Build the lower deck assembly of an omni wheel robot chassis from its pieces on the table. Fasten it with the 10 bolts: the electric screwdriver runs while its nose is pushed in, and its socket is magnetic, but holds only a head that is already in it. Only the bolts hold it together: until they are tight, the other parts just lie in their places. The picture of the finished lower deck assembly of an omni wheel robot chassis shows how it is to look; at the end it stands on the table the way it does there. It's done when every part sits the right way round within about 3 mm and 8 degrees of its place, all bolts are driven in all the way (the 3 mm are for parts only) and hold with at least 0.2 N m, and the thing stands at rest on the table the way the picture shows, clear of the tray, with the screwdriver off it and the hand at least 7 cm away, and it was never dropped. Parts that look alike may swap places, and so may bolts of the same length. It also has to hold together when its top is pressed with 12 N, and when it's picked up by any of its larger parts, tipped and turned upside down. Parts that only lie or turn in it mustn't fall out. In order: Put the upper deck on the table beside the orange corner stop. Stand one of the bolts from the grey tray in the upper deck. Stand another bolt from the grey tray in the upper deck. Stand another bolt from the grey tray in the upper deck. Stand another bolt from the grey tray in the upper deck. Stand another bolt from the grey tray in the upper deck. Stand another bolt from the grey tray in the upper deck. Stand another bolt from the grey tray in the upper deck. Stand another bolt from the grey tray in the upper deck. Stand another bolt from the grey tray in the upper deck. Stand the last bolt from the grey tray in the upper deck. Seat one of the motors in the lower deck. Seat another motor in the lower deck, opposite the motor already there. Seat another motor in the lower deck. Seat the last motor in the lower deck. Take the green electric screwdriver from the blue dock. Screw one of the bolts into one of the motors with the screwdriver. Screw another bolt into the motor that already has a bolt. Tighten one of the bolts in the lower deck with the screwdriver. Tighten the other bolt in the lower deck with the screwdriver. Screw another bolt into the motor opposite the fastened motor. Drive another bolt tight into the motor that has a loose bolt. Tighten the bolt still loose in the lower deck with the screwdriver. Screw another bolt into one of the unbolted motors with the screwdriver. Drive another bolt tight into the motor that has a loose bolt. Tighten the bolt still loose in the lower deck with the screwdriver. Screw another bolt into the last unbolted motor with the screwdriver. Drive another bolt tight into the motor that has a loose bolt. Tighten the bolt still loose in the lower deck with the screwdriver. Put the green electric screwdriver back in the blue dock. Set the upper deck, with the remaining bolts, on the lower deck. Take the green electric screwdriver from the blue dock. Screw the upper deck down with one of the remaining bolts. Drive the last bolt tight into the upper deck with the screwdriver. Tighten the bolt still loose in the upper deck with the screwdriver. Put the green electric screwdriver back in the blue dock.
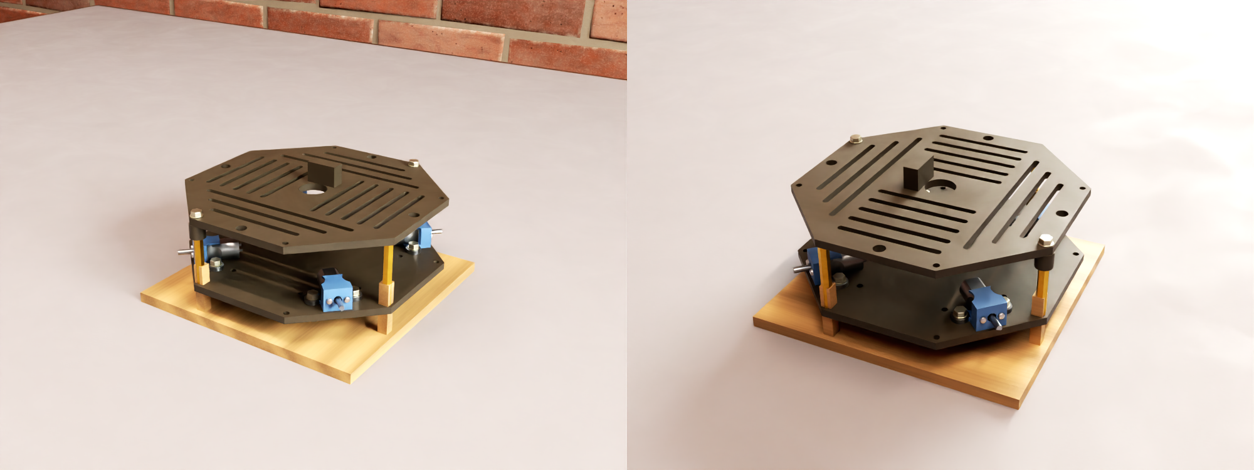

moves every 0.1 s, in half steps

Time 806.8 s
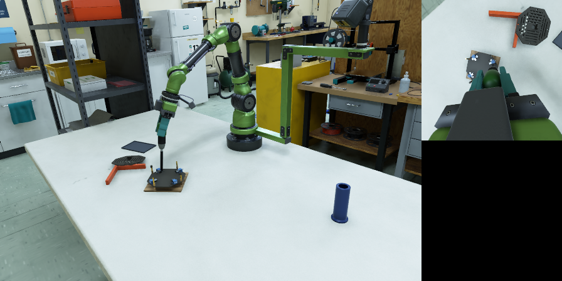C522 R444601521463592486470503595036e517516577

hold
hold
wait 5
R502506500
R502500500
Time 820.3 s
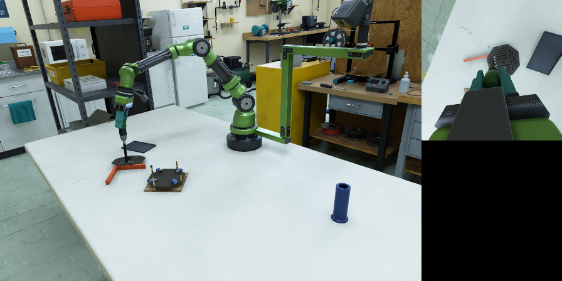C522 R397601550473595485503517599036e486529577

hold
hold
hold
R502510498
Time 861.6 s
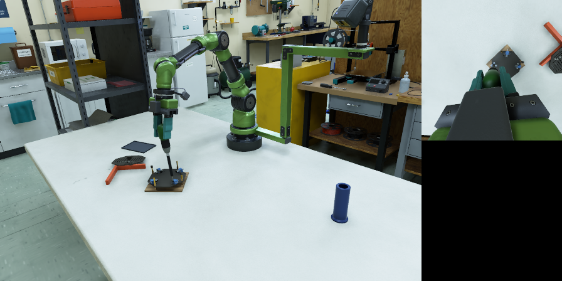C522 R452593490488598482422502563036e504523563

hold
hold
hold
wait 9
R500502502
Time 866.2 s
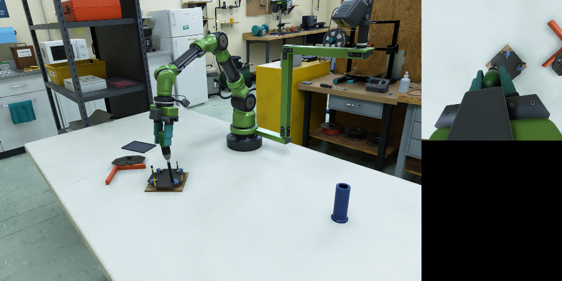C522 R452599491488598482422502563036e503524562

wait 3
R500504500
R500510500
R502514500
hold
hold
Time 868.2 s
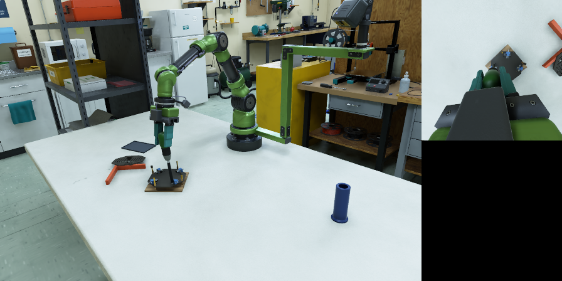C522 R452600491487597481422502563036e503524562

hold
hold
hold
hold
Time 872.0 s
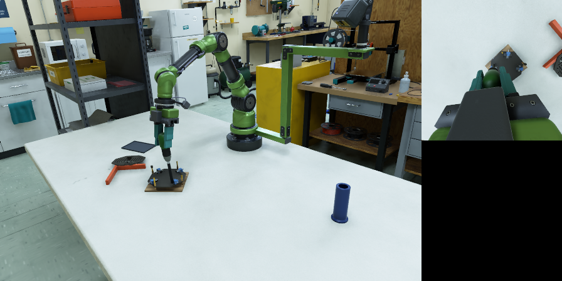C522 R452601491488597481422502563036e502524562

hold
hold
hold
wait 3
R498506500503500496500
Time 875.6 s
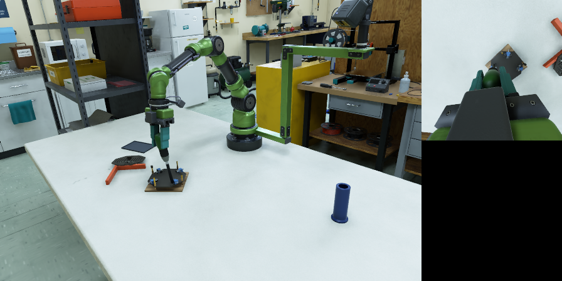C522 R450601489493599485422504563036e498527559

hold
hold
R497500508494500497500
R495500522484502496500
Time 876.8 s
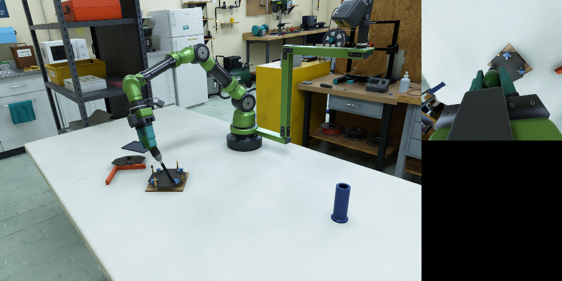C522 R439604497522592467431538561036e484534565

R494492501498500498500
R508482497501500506500
R512482498503500508500
R506488499
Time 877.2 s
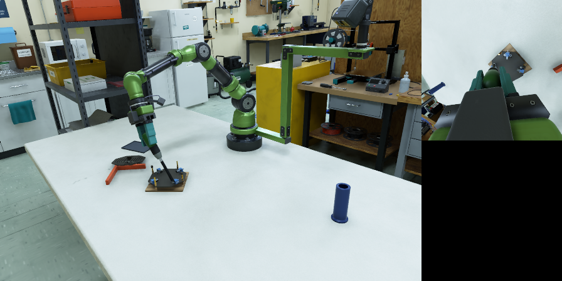C522 R439601496520593468430536561036e485533565

hold
hold
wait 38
R504494499499498504500
R514482498498492512500
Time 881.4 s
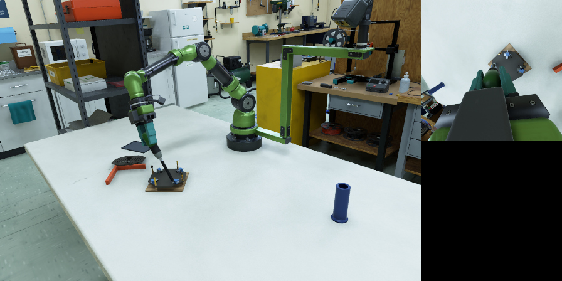C522 R439601496519593468429536561036e486532565

R528472500497484520500
R544466504496480526500
R552468505498478530500
R556472506500478530500
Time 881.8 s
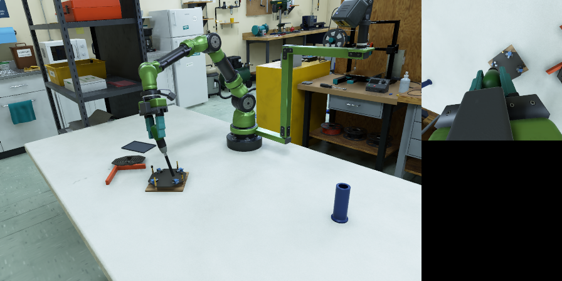C522 R446595497508594468418524552036e498524569

R556480506500478528500
R551492507500478526500
R544504506501482524500
R534514503501486518500
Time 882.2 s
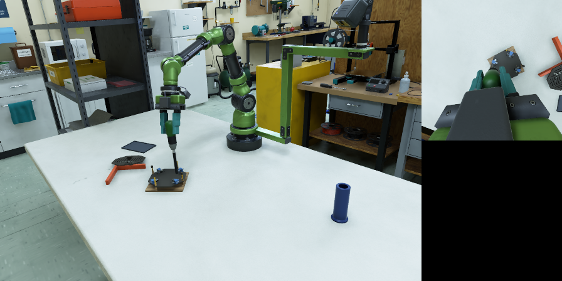C522 R459593498491594468407503536036e511518574

R522516501502490512500
R510508501501494506500
R502500500
hold
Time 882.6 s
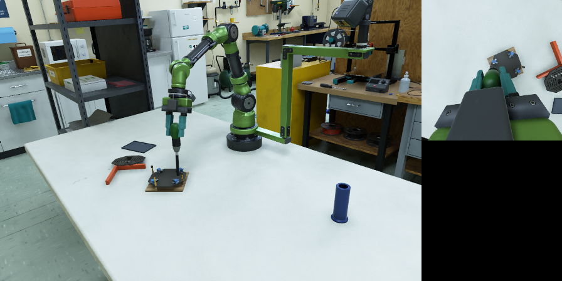C522 R462595498486594468405497531036e514517575

hold
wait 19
R500500500
R498506500
R498514498
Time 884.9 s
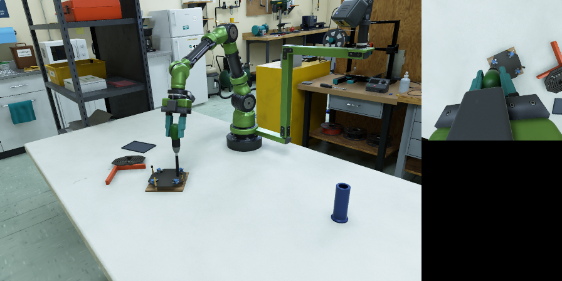C522 R461596498487594468405497532036e514517575

R498512498
R498506500
hold
hold
hold
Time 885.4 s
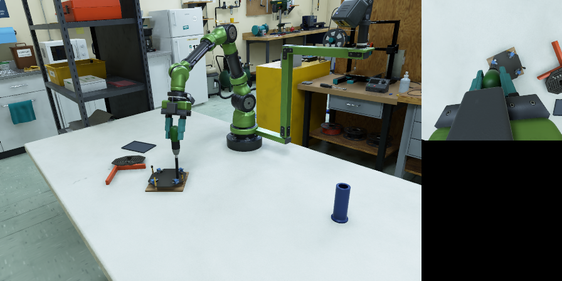C522 R461598498487594468405497532036e513517574

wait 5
R502500500
R502504500
R500506500
hold
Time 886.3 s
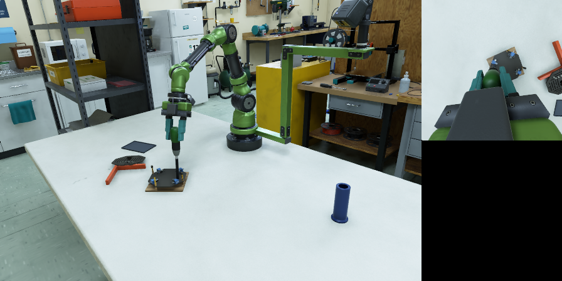C522 R461599498487594468405497532036e512517574

hold
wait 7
R500504500
R500512500
R500514500
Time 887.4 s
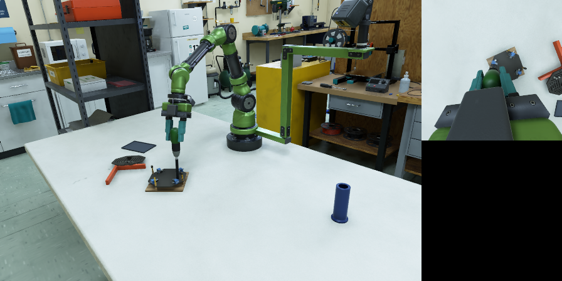C522 R461600497487594468405497532036e512517574

R500512500
hold
hold
hold
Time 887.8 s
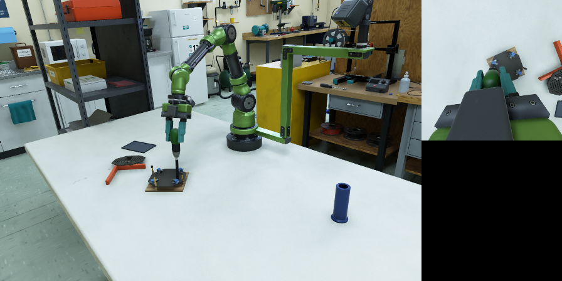C522 R461600497486594468405497532036e512518574

hold
hold
hold
hold
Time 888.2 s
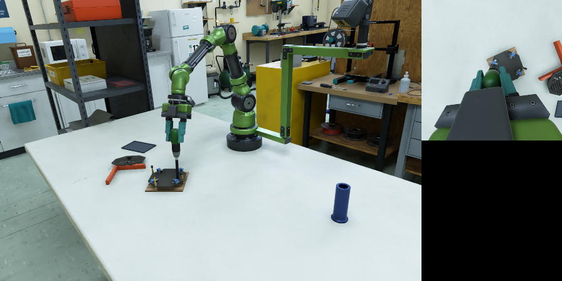C522 R461600497486594468405497532036e512518574

hold
hold
R500508502
R500510500
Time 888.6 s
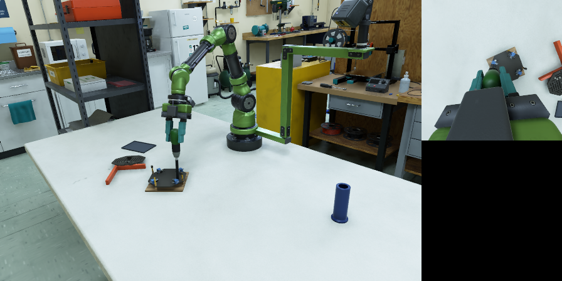C522 R461601497486594468405497532036e512518574

hold
R502508500
R502510502
hold
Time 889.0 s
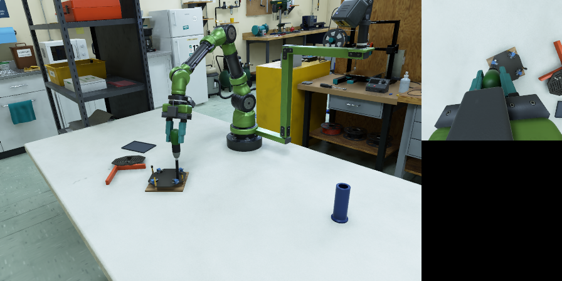C522 R461601497486594468405497532036e512518574

hold
hold
hold
hold
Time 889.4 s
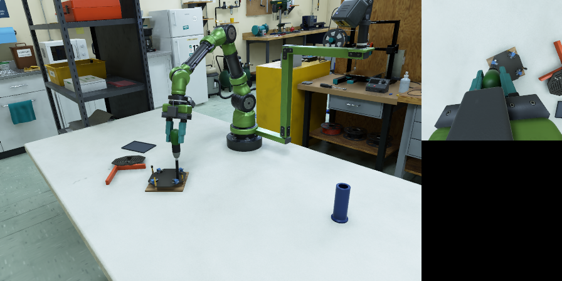C522 R461601497486594468405497532036e512518574

hold
hold
hold
hold
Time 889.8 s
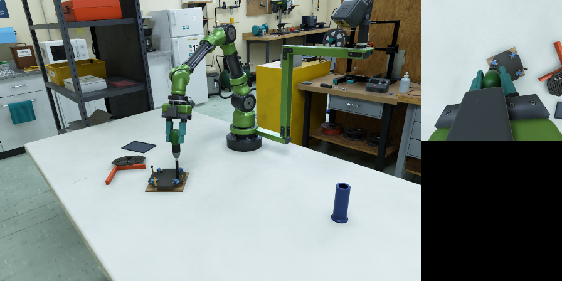C522 R461601497486594468405497531036e512518574

hold
hold
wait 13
R505504507498500502500
R512500514491500507500
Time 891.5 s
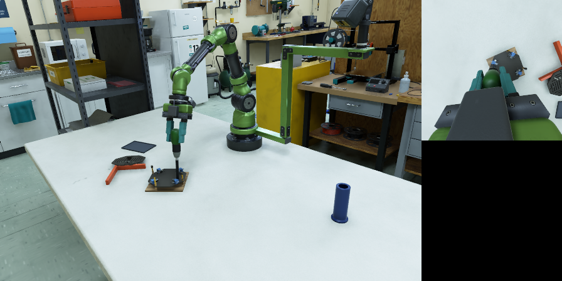C522 R461601498485593467405496532036e513517574

R512500514
R505502505498500502500
hold
hold
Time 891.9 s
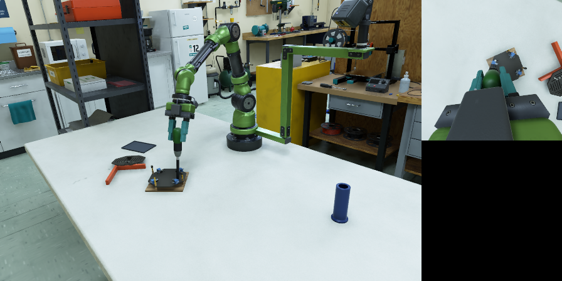C522 R463601499482591463405495532036e516516576

R502506502
R502510502
R502512500
R500512500
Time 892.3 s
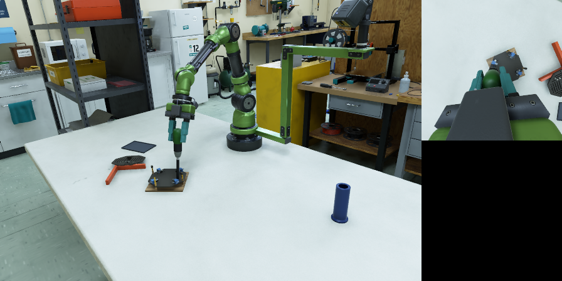C522 R463601499482591463405494531036e516516576

hold
R500510502
hold
hold
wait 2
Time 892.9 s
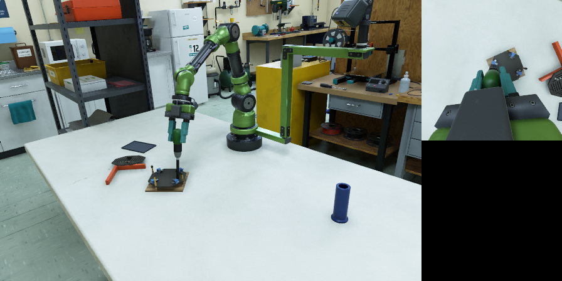C522 R462601499483591463405495532036e516516576

hold
hold
hold
R502508502
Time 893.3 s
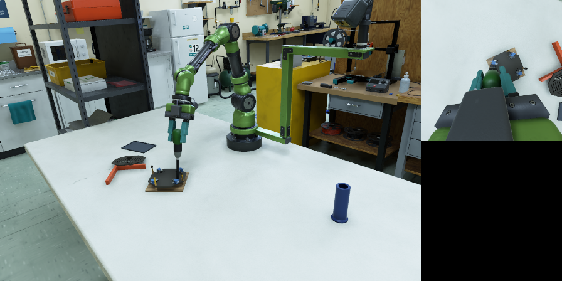C522 R462601499483591463405495532036e516516576

R502502502
R502498502
R502500502
hold
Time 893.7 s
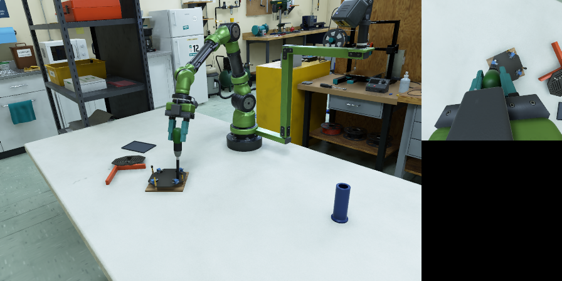C522 R463601499482591463405495532036e516516577

hold
hold
hold
hold
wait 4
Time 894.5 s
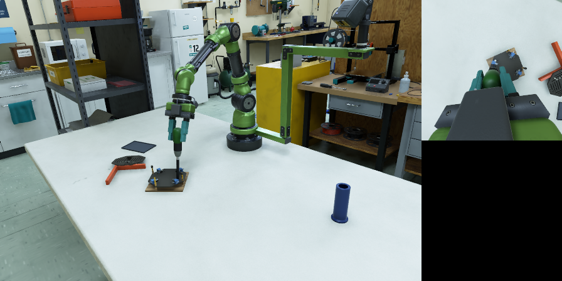C522 R463601499482591463405495532036e516516577

R495502503501500494500
R479502507496500483500
R470500514491498477500
R479500517488498484500
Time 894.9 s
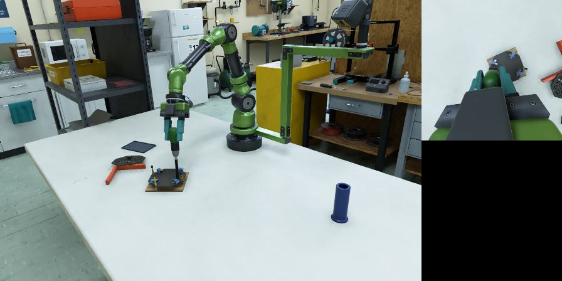C522 R459601501492591459405506531036e512517577

R493502521485500492500
R496506532478500495500
R492510541473500494500
R492512543471500492500
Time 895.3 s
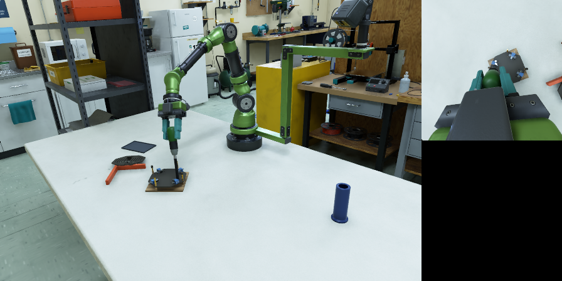C522 R457601506496584446405513529036e513516581

R493510537477500495500
R497504522488500496500
R499494508
R503486492506500501500
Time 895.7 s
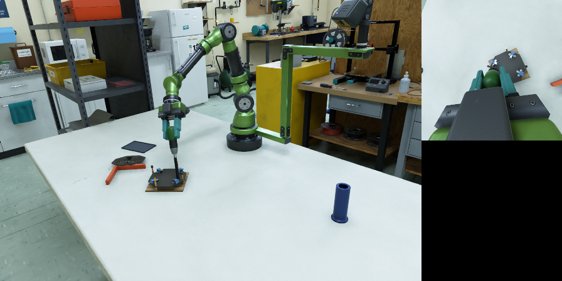C522 R456603513498575434406521527036e513516583

R502482486510500503500
hold
hold
hold
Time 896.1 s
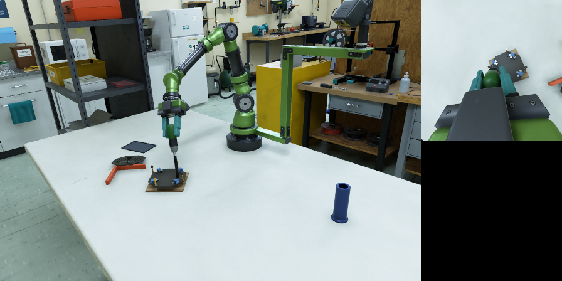C522 R456601511497578438406518528036e514516583

hold
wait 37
R500492500
R500472500500502498500
R492450501502506498500
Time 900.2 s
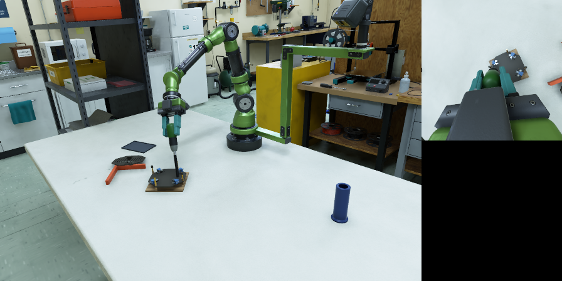C522 R456599511497578438406519528036e516516583

R473434506506510497500
R451438515509516495500
R429460528511520495500
R416484539511522495500
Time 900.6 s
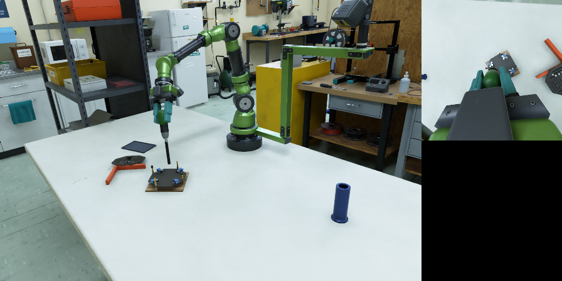C522 R447587514493583444410520539036e515516583

R409496546510522497500
R410496550510522497500
R414496554508522497500
R415496561508524497500
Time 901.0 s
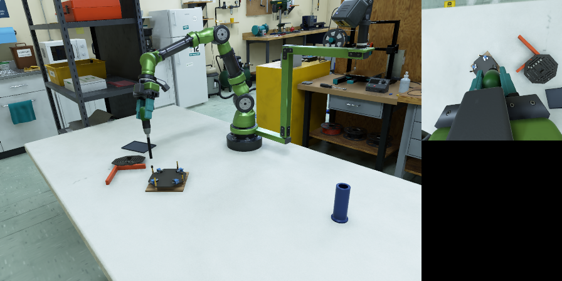C522 R430586524488587451417519553036e505519583

R418496565510524499500
R424496568510522499500
R429498573508522499500
R440508570508522499500
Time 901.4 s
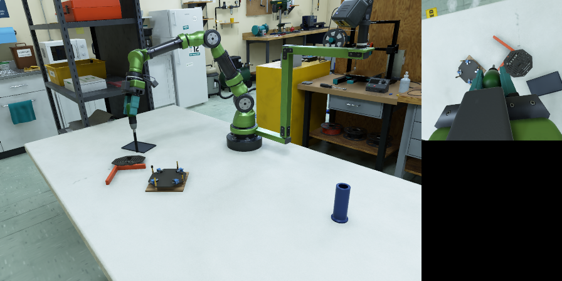C522 R411585540481590461430515569036e496522583

R458528555506518501500
R475544535504512501500
R487546518
R495536507500502500500
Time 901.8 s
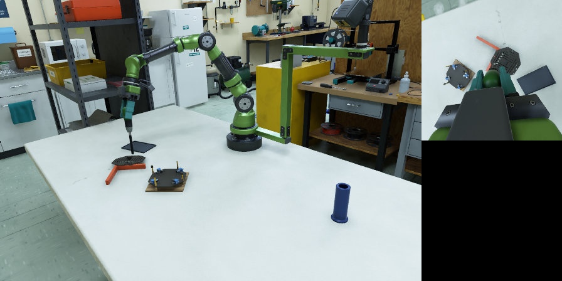C522 R405593549478592466437513576036e492524584

R500518502
hold
hold
hold
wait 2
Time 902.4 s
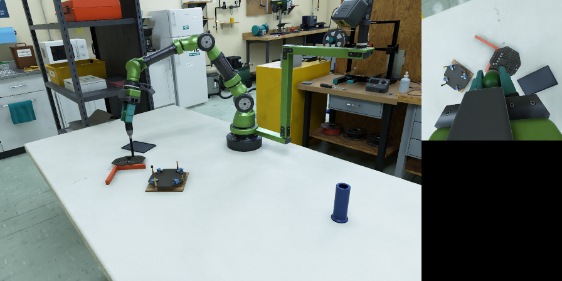C522 R405596549478591466437513576036e491525584

hold
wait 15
R498504498
R497518495
R497528492
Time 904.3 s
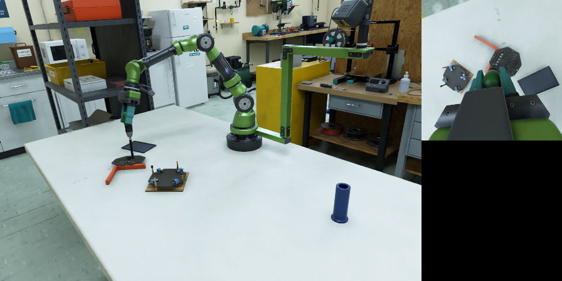C522 R404599549478591466437513576036e491525584

R499522494
hold
hold
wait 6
R500500500
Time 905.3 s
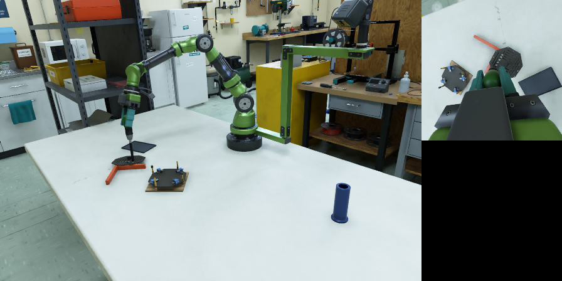C522 R404601548478591466437513576036e490526584

R500506498
R501514496
R500514498
R502512498
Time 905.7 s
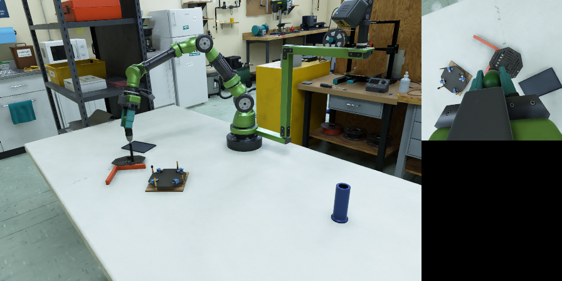C522 R404602548477591466437513576036e489526584

R502510498
hold
hold
hold
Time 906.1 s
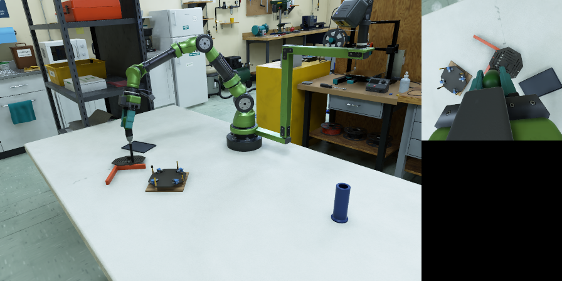C522 R404602548477591466437512576036e489526584

hold
hold
hold
hold
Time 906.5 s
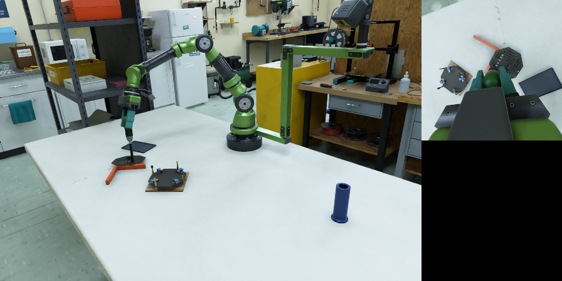C522 R404602548477591466437513576036e489526584

R500498500
R501476504
R501464506
R499470506
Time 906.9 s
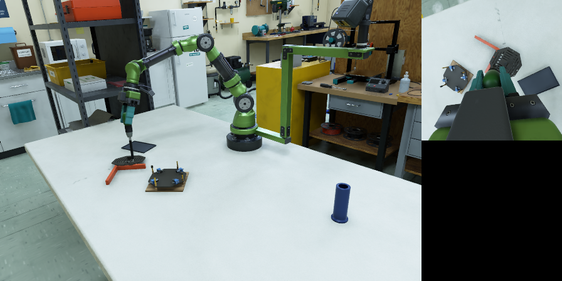C522 R404597549478592466437513576036e490525584

hold
R500496500
hold
hold
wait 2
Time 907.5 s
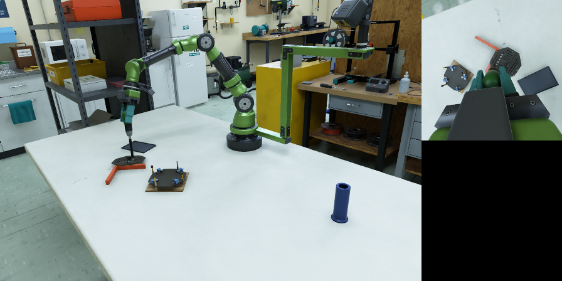C522 R404596549478591466437513576036e491525584

hold
hold
hold
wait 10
R513498492500498500500
